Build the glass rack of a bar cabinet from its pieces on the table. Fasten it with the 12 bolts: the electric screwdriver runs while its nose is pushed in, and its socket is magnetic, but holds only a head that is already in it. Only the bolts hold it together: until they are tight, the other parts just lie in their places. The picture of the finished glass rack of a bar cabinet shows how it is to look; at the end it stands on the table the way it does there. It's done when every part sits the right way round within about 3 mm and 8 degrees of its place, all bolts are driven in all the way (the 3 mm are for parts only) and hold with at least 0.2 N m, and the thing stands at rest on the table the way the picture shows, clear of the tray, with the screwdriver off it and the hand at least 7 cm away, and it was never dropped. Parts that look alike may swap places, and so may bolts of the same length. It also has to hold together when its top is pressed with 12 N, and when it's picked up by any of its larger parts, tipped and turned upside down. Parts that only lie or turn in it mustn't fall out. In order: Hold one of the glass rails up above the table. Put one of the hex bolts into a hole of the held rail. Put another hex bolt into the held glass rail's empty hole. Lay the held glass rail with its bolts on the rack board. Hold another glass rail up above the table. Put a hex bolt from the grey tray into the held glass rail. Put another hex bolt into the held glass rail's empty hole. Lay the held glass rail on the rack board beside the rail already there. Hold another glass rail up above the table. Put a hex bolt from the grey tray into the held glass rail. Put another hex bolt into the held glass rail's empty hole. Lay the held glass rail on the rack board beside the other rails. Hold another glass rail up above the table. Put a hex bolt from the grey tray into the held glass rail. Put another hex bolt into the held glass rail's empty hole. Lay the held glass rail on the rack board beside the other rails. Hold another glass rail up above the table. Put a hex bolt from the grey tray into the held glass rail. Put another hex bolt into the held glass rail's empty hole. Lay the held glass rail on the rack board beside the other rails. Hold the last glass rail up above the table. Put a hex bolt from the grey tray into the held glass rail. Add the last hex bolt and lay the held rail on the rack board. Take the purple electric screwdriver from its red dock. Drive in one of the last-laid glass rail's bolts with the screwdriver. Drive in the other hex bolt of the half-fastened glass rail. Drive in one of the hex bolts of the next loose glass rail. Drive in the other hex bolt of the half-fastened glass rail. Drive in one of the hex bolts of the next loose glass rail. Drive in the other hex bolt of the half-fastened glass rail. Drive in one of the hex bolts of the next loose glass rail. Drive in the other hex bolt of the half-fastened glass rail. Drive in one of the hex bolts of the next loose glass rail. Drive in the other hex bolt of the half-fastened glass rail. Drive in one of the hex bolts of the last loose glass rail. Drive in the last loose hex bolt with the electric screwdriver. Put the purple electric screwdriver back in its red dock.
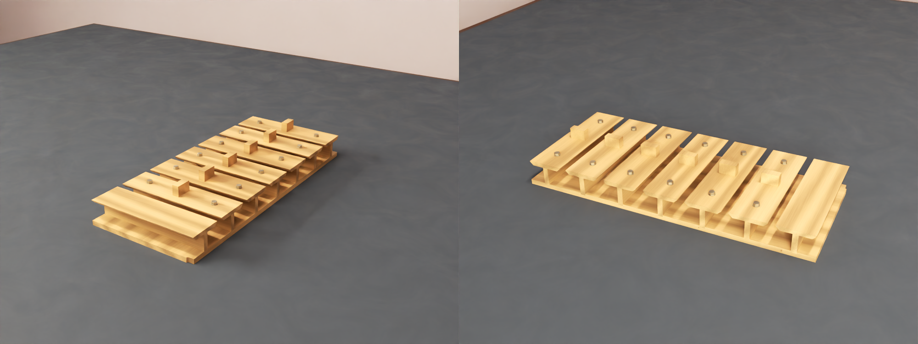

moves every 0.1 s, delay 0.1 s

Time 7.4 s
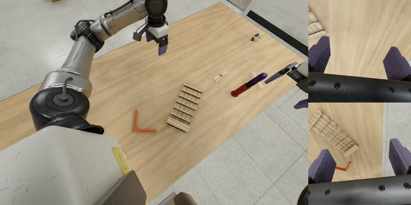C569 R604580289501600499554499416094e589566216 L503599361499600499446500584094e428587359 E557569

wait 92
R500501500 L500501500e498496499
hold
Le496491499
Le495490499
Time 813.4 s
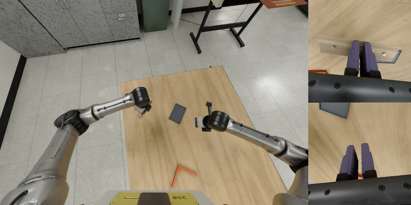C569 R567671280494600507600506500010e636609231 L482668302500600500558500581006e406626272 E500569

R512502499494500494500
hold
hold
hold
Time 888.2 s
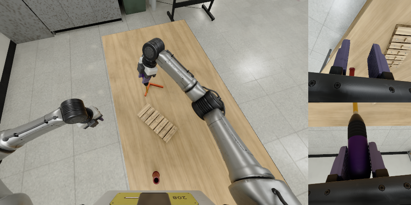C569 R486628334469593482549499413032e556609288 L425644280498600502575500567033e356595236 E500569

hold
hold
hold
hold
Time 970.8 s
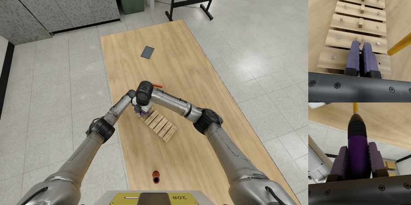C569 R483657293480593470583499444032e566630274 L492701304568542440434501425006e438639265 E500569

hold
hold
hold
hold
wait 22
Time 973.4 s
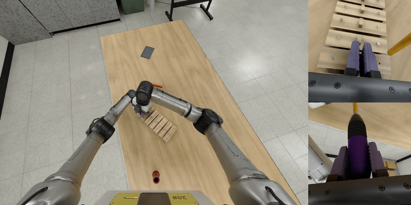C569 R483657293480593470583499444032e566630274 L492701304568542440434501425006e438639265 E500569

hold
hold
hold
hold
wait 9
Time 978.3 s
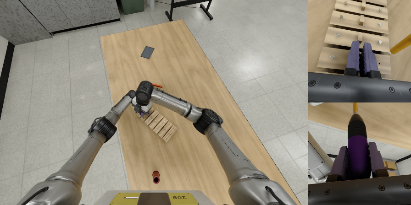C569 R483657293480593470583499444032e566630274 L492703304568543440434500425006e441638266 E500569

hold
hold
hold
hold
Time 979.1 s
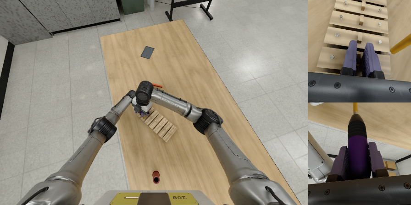C569 R483657293480593470583499444032e566630274 L492703304568543440434500425013e441638266 E500569

hold
hold
hold
hold
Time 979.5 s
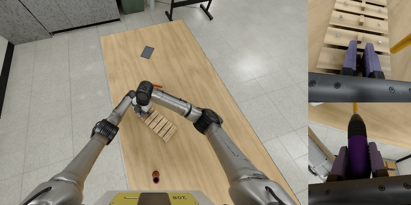C569 R483657292480593470583499444032e566630275 L492703304568543440434500425013e444640264 E500569

hold
hold
hold
hold
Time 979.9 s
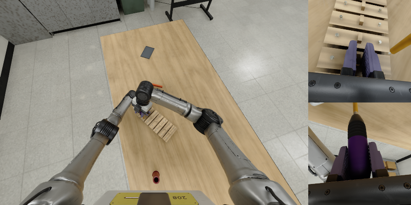C569 R483657293480593470583499444032e566630275 L492703304567543440433500425013e444640264 E500569

hold
hold
hold
hold
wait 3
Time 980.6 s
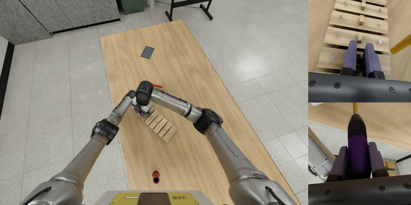C569 R483657293480593470583499444032e566630275 L492703304568543440433500425013e444640264 E500569

hold
hold
hold
hold
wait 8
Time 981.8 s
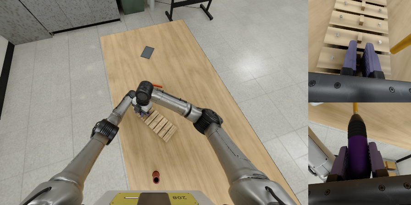C569 R483657293480593470583499444032e566630275 L492703304568543440433500425013e444640264 E500569

hold
hold
hold
hold
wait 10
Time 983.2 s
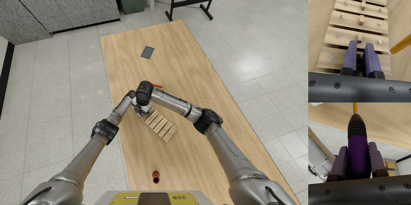C569 R483657293480593470583499444032e566630275 L492703304568543440433500425013e444640264 E500569

hold
hold
hold
hold
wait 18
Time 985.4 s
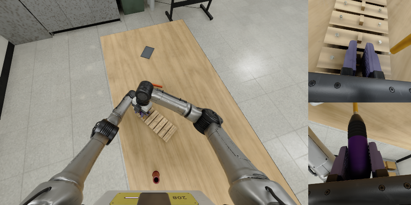C569 R483657293480593470583499444032e566630275 L492703304568543440433500425013e444640264 E500569

hold
hold
hold
hold
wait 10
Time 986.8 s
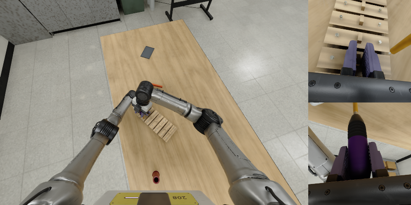C569 R483657293480593470583499444032e566630275 L492703304568543440433500425013e444640264 E500569

hold
hold
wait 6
L500498500
L500497500
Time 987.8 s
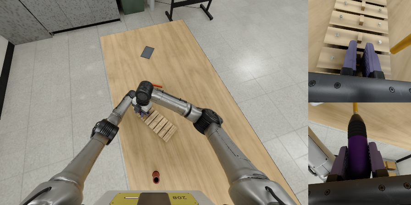C569 R483657293480593470583499444032e566630275 L493703304568543440433500425013e443641264 E500569

L500496500
L500494500
L500493500
L499493500
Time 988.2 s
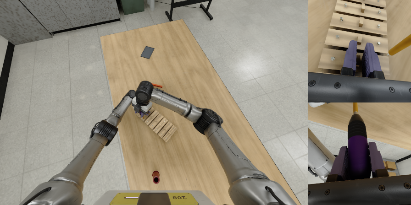C569 R483657293480593470583499444032e566630275 L493701304568543440433500425013e442641263 E500569

L499495500500499500486
L499497501500497500500
L500499502500495500500
L500500502500494500500
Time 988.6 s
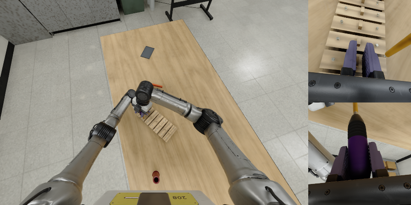C569 R483657293480593470583499444032e566630275 L492699304569543441435500424013e440643261 E500569

L499500502500495500500
L499500501500496500500
L500500501
hold
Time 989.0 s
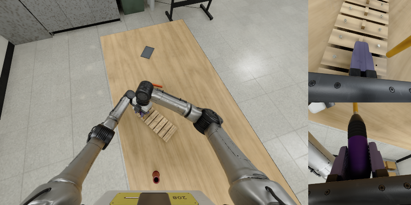C569 R483657293480593470583499444032e566630275 L492699305573543447441500419000e438645258 E500569

hold
hold
hold
Le511504496
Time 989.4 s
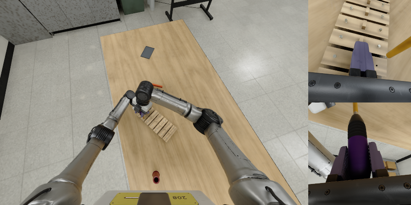C569 R483657293480593470583499444032e566630275 L492699305573543447441500419000e438645258 E500569

hold
hold
L499500500500500500500
hold
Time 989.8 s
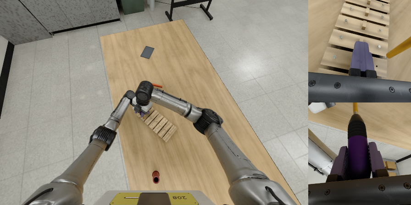C569 R483657293480593470583499444032e566630275 L492699305573543447441500419000e440646257 E500569

hold
hold
hold
hold
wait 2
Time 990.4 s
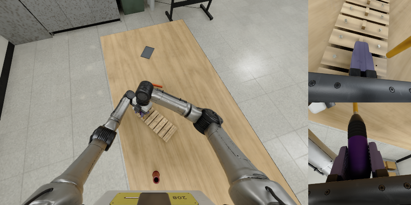C569 R483657293480593470583499444032e566630274 L492699305573543447441500419000e440646257 E500569

hold
hold
hold
hold
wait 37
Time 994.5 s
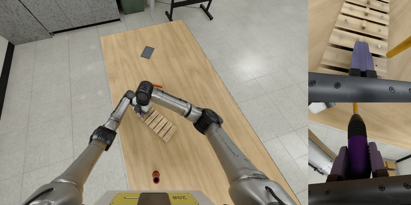C569 R483657293480593470583499444032e566630274 L492699305573543447441500419000e440646257 E500569

hold
hold
hold
hold
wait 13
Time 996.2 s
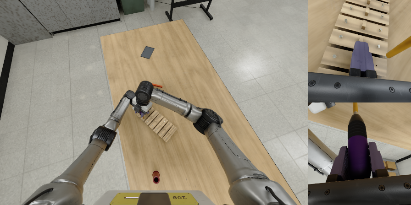C569 R483657293480593470583499444032e566630274 L492699305573543447441500419000e440646257 E500569

hold
hold
hold
hold
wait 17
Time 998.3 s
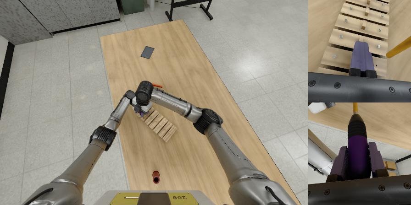C569 R483657293480593470583499444032e566630274 L492699305573543447441500419000e440646257 E500569

hold
hold
hold
hold
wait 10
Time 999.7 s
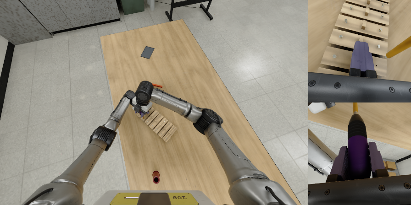C569 R483657293480593470583499444032e566630274 L492699305573543447441500419000e440646257 E500569

hold
hold
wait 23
R499501502
R498505505
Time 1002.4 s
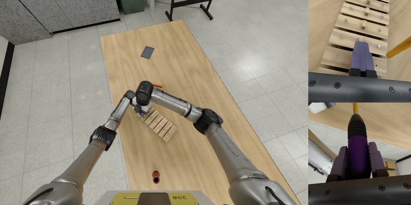C569 R483657293480593470583499444032e566630275 L492699305573543447441500419000e440646257 E500569

R497508507501500499500
R497509506
R497508504
R498508503
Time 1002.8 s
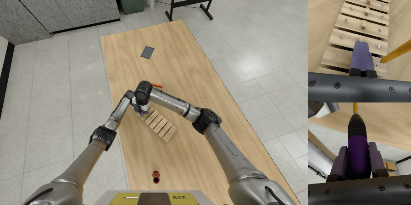C569 R482660295481594470583499444032e564630275 L492699305573543447441500419000e440646257 E500569

R499506502
hold
hold
hold
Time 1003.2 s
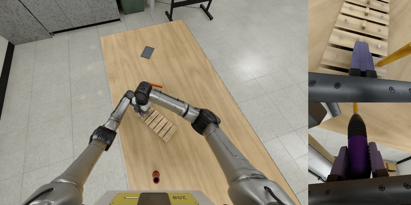C569 R482662295481594471583499444032e564631274 L492699305573543447441500419000e440646257 E500569

hold
Re497505496
hold
hold
hold
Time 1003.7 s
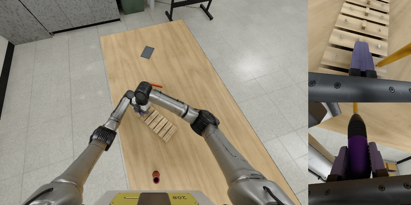C569 R482662295481594471583499444032e563632273 L492699305573543447441500419000e440646257 E500569

L500500501
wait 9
R501499500
R502499500500500501500
hold
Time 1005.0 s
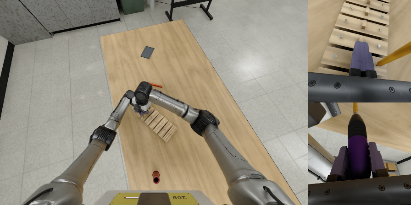C569 R482662295480594471583500444032e563632273 L492699305573543447441500419000e440645257 E500569

hold
hold
hold
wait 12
R500499499501500500500
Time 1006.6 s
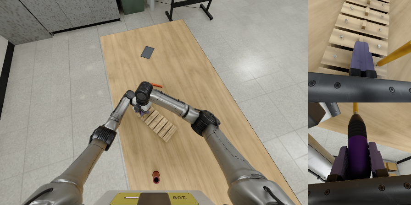C569 R482662295480593470583500444032e564632273 L492699305573543447441500419000e440645257 E500569

hold
hold
hold
hold
Re497504496
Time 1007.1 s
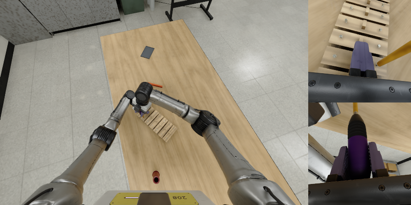C569 R482662295480594471583500444032e564632273 L492699305573543447441500419000e440645257 E500569

hold
hold
hold
hold
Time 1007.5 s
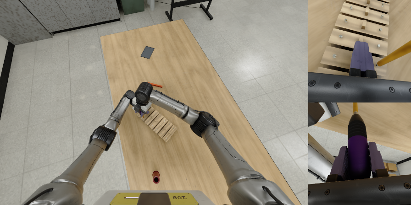C569 R482662295480594471583500444032e563633272 L492699305573543447441500419000e440645257 E500569

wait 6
R499499501499500499500
R499499502
hold
hold
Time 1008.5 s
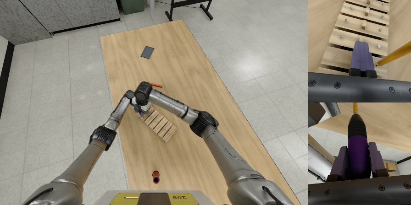C569 R482662296481594470583499444032e562633272 L492699305573543447441500419000e440645257 E500569

hold
hold
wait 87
R499499500500500499500
R498500500
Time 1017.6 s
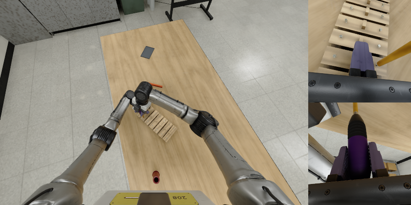C569 R482662296481594470583499444032e562633272 L492699305573543447441500419000e440645257 E500569

hold
hold
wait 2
Re498503497
hold
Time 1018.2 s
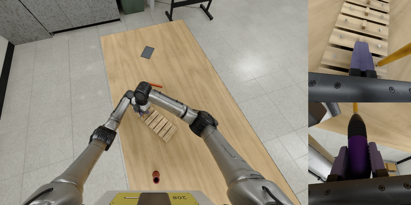C569 R481662295482594470583498444032e561633272 L492699305573543447441500419000e440645257 E500569

R500499500
hold
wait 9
R500500500
R500501500
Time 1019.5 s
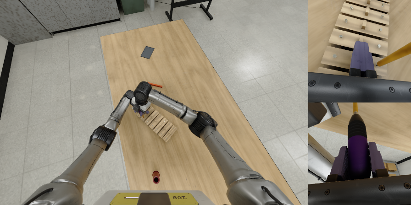C569 R482662296482594470583498444032e561634271 L492699305573543447441500419000e440645257 E500569

R500501500
R500501500
R500501500
R500502500
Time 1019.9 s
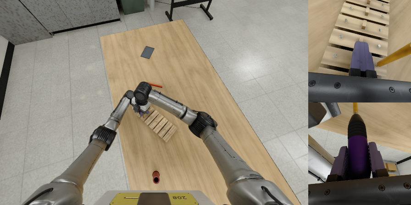C569 R481663295482594470583498444032e561634271 L492699305573543447441500419000e440645257 E500569

R500503500
hold
R500503500
R500504500
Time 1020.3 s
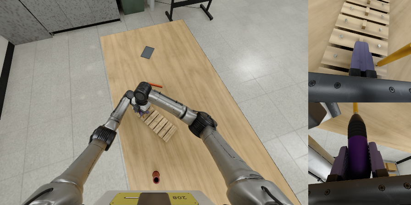C569 R481663296482594470583498444032e561634271 L492699305573543447441500419000e440645257 E500569

hold
R500504500
R500505500
R501505500
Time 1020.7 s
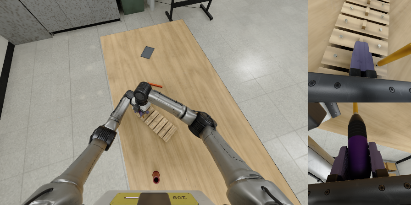C569 R481664295482593469583498444032e561634271 L492699305573543447441500419000e440645257 E500569

hold
hold
hold
hold
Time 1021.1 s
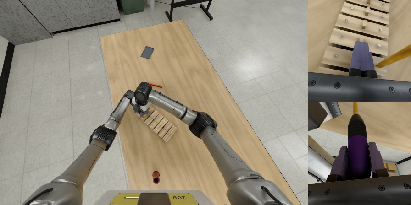C569 R482664296481594471583499444032e561634271 L492699305573543447441500419000e440646257 E500569

Re490513486
hold
hold
hold
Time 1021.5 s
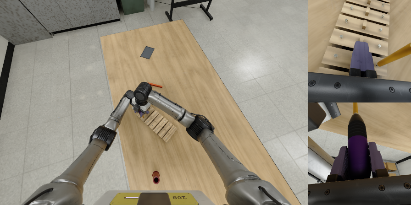C569 R481664295482594470583498444032e558637268 L492699305573543447441500419000e440645257 E500569

hold
R501504500
hold
hold
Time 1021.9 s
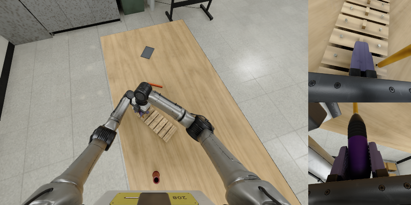C569 R481664296481594470583499444032e559637268 L492699305573543447441500419000e441645257 E500569

hold
hold
hold
hold
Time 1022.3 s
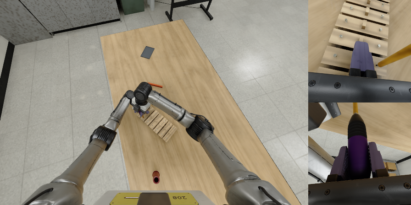C569 R481664296481593470583499444032e558637268 L492699305573543447441500419000e441645257 E500569

hold
hold
hold
hold
